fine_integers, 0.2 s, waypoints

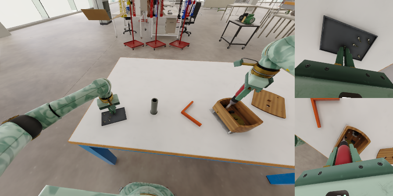R 544 -402 958, 0 -1 -100, 87 -50 0, 35. L 508 258 780, 0 0 -100, -48 88 0, 5. Base. Head 6 48. Camera 175 8 1299, 67 6 -74, 10 -100 0
54402,-40165,95835,27137,15712,-48,3497,50773,25825,78033,-7765,30412,27,549,0,0,0,960,8329

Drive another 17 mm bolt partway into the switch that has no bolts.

54446,-40164,95291,27129,15645,-10,2484,50773,25825,77433,-7932,30279,-1,775,44,36,2,960,8329
